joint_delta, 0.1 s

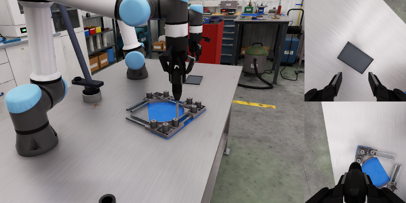R joints 16 7 99 107 90 110, 539 -145 999, 2 1 -100, -100 8 -2, 34. L joints -26 -11 130 119 90 14, 446 464 910, 0 0 -100, 64 -76 0, 60. Camera 791 -895 1283, -39 81 -43, 91 41 -4

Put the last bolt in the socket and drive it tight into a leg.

R485482544520503530491 L501500500500501500500
